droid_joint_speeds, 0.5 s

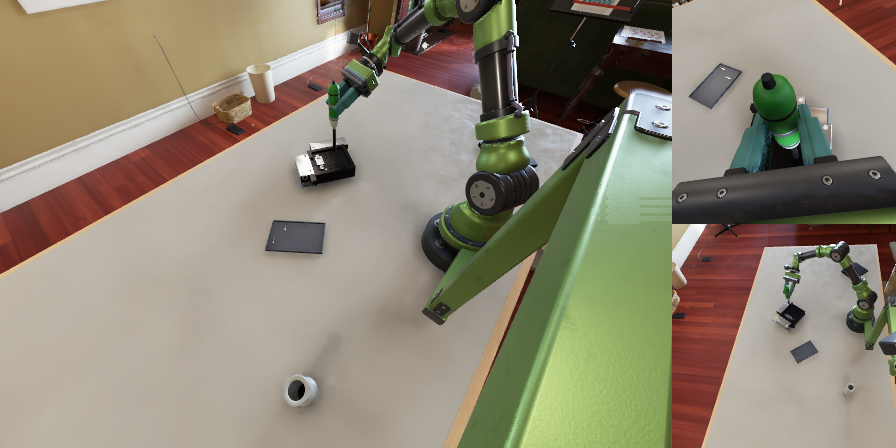R joints 27 34 -5 89 27 100 24, 462 -63 192, 25 79 -55, 95 -30 1, 31. Camera 27 444 537, 38 -45 -81, -76 -65 0

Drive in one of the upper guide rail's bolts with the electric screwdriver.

[0.00, 0.00, 0.00, 0.00, 0.00, 0.00, 0.00, 1.00]
